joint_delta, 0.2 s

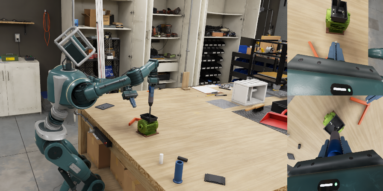R joints 115 30 -104 74 -69 95 -117, 535 -176 280, 0 0 -100, 35 94 0, 35. L joints 69 34 -70 90 -77 58 -42, 510 9 142, 4 -75 -66, -100 -6 0, 2. Torso joints 322. Base. Camera -424 -1723 795, 48 83 -28, 87 -49 6

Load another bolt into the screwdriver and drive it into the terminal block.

R496501499502499496500465 L486457520451534500440499
